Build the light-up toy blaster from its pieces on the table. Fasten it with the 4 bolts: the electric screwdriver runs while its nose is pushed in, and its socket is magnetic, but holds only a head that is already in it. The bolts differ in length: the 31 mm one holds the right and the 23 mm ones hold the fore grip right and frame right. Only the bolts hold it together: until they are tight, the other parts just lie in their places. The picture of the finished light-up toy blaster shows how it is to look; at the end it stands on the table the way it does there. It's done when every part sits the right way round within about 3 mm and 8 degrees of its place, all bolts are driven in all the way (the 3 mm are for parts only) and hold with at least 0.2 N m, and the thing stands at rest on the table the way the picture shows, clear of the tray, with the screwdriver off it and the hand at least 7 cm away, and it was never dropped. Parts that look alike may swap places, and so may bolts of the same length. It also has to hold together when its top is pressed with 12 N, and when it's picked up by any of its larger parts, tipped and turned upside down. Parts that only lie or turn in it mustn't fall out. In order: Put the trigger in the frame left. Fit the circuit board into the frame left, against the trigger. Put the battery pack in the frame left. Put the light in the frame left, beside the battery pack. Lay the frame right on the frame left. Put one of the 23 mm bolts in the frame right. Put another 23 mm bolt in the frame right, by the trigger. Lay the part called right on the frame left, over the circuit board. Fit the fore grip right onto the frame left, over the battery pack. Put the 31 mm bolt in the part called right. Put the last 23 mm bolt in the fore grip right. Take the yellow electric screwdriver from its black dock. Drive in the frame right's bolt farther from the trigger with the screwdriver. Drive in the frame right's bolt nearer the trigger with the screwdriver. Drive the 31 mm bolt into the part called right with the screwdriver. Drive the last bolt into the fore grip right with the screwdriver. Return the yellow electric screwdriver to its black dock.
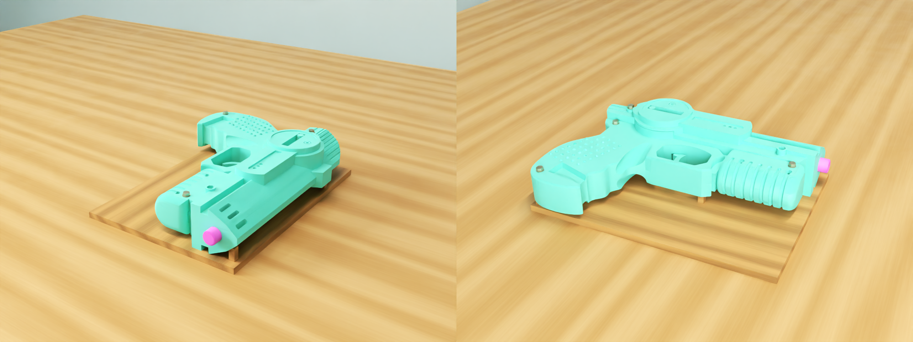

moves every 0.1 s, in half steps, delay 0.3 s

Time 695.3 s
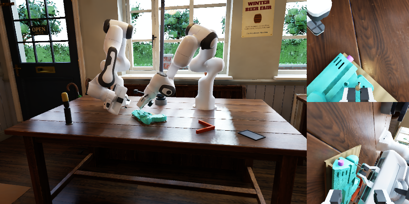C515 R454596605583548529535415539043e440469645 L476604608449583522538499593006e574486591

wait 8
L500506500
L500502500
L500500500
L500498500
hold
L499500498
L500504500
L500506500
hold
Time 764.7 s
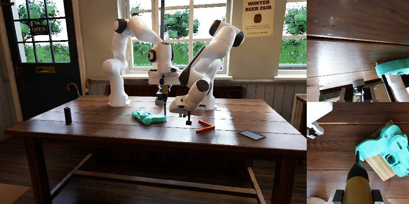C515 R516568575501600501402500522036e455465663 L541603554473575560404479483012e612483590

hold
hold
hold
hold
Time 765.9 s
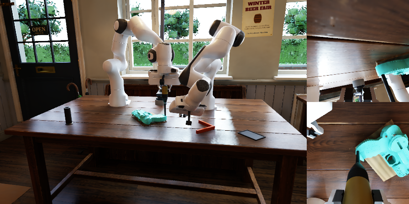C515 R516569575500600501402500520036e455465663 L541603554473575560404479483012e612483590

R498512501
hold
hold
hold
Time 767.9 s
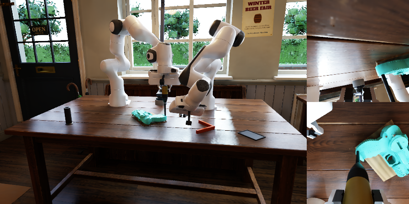C515 R516569575500600501402500521036e448465657 L541603554473575560404479483012e612483590

hold
hold
hold
hold
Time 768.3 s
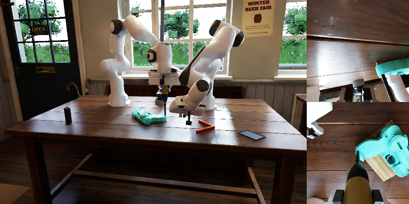C515 R516569575500600501402500521036e448465657 L541603554473575560404479483012e612483590

hold
hold
hold
hold
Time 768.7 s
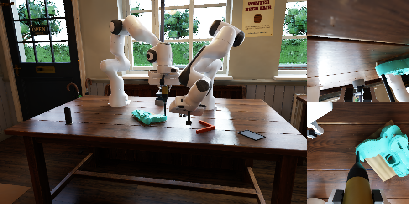C515 R516569575500600501402500521036e448465657 L541603554473575560404479483012e612483590

hold
hold
hold
hold
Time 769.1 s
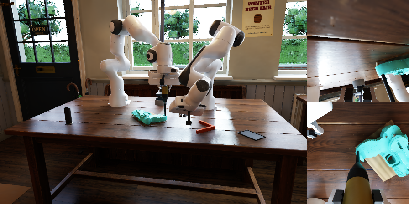C515 R516569575500600501402500521036e448465657 L541603554473575560404479483012e612483590

R498506501
R498480501
R501456502
R501462502
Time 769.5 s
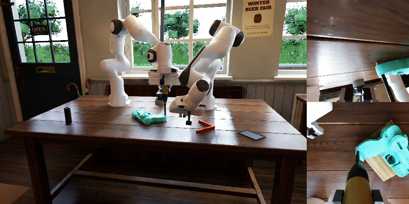C515 R516569575500600501402500521036e448465657 L541603554473575560404479483012e612483590

R502478499
hold
hold
hold
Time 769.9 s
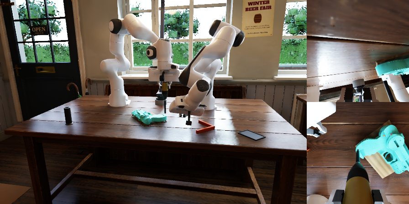C515 R516563575500600501402500521036e446463659 L541603554473575560404479483012e612483590

hold
hold
hold
hold
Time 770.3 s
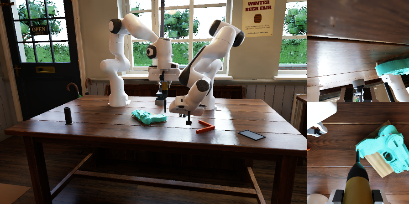C515 R516563575500600501402500522036e446463659 L541603554473575560404479483012e612483590

hold
hold
hold
hold
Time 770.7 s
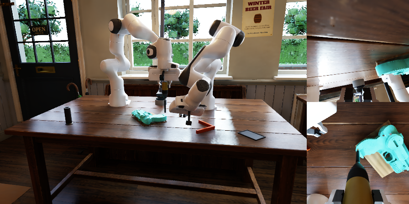C515 R516563575500600501402500522036e446463659 L541603554473575560404479483012e612483590

hold
hold
hold
hold
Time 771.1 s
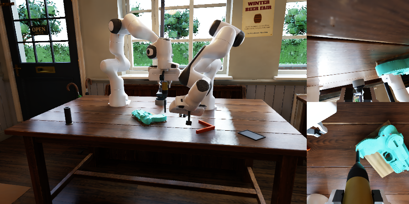C515 R516563575500600501402500522036e446463659 L541603554473575560404479483012e612483590

hold
hold
hold
hold
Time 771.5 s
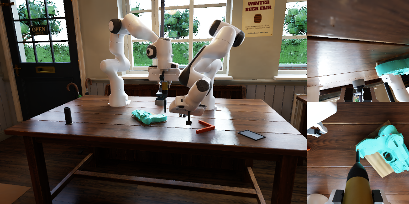C515 R516563575500600501402500522036e446463659 L541603554473575560404479483012e612483590

hold
hold
hold
hold
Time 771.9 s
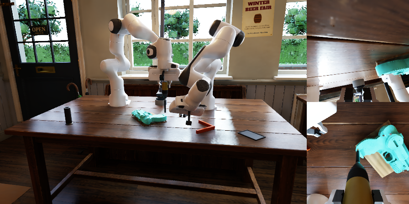C515 R516563575500600501402500522036e446463659 L541603554473575560404479483012e612483590

hold
hold
hold
hold
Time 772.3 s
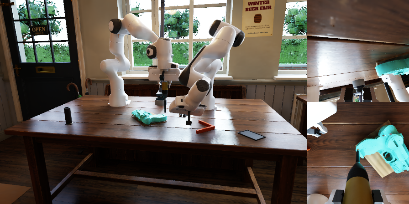C515 R516563575500600501402500522036e446463659 L541603554473575560404479483012e612483590

hold
hold
hold
hold
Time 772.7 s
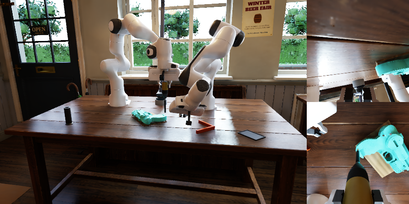C515 R516563575500600501402500522036e446463659 L541603554473575560404479483012e612483590

hold
hold
hold
hold
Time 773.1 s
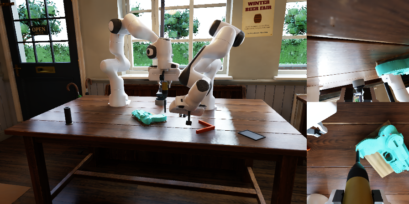C515 R516563575500600501402500522036e446463659 L541603554473575560404479483012e612483590

hold
hold
hold
hold
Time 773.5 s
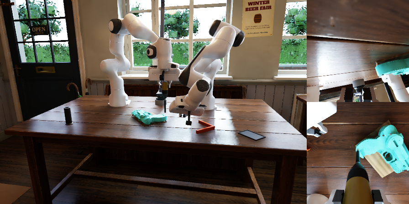C515 R516563575500600501402500522036e446463659 L541603554473575560404479483012e612483590

hold
hold
hold
hold
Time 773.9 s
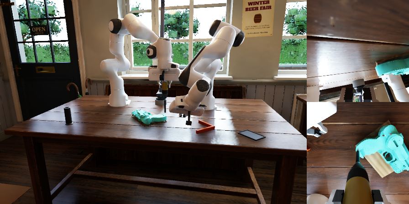C515 R516563575500600501402500522036e446463659 L541603554473575560404479483012e612483590

hold
hold
hold
hold
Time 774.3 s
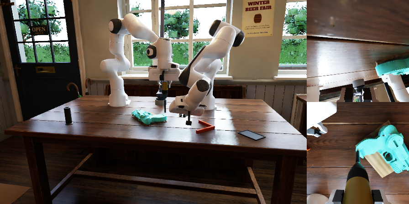C515 R516563575500600501402500522036e446463659 L541603554473575560404479483012e612483590

hold
hold
hold
hold
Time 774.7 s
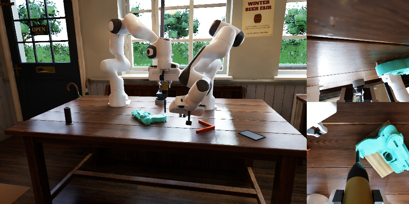C515 R516563575500600501402500522036e446463659 L541603554473575560404479483012e612483590

hold
hold
hold
hold
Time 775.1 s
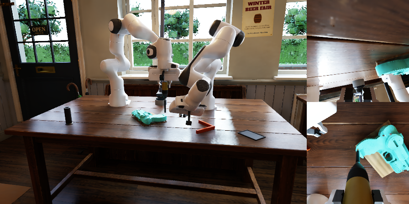C515 R516563575500600501402500522036e446463659 L541603554473575560404479483012e612483590

hold
hold
hold
hold
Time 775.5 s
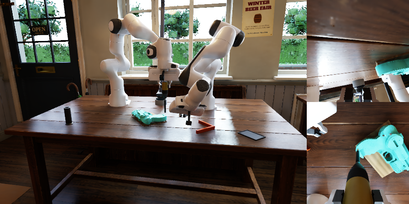C515 R516563575500600501402500522036e446463659 L541603554473575560404479483012e612483590

hold
hold
hold
hold
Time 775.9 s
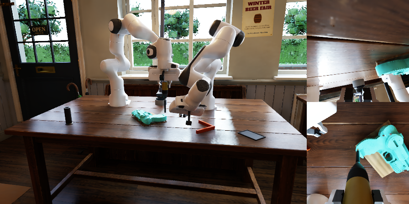C515 R516563575500600501402500522036e446463659 L541603554473575560404479483012e612483590

hold
hold
hold
hold
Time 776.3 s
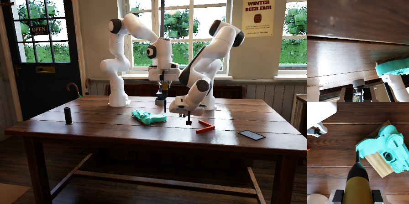C515 R516563575500600501402500522036e446463659 L541603554473575560404479483012e612483590

hold
hold
hold
hold
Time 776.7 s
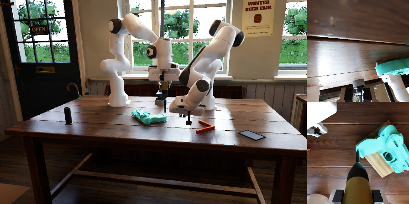C515 R516563575500600501402500522036e446463659 L541603554473575560404479483012e612483590

hold
hold
R496494498
R490488497
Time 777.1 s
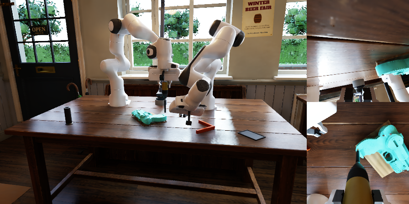C515 R516563575500600501402500522036e446463659 L541603554473575560404479483012e612483590

R474484492
R455484487
R434488480
R425494477
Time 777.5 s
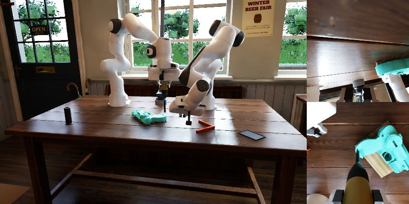C515 R515562575500600501402500521036e446463660 L541603554473575560404479483012e612483590

R425500477498502501500 L494500499500496500500
R433504478 L486500498500494500500
R452504484 L468500497500488500500
R469504489 L448500497500480500500
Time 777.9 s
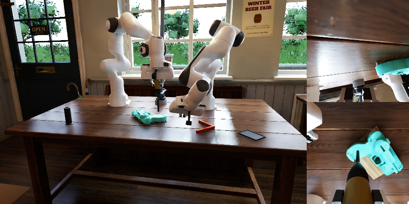C515 R501560570501600501402500522036e440461662 L541603554473575560404479482012e612483590

R488500494 L435500497498476501500
R496500498 L430498498498474501500
L440498498498478501500
R500498500 L458500497500484500500e494508492
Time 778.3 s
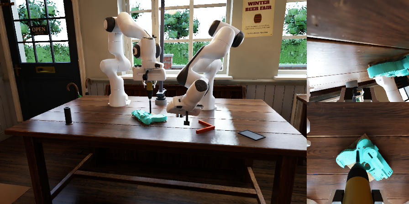C515 R492561567500600500402500522036e438460662 L532603553466575557406479472012e609484589

L478502497500490500500
hold
hold
L500500500
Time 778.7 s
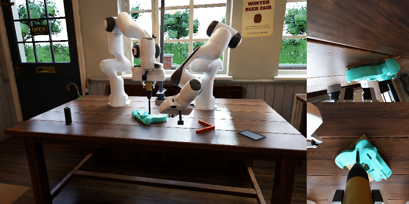C515 R492561567500600500402500522036e438460662 L522603553459575552411479460012e607485588

hold
hold
hold
hold
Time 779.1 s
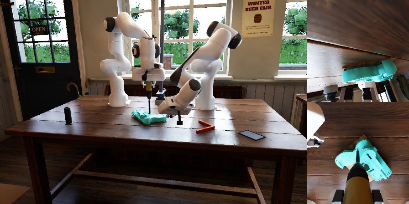C515 R492561567500600500402500522036e438460662 L521603552458575551412479458012e607486587

hold
hold
hold
hold
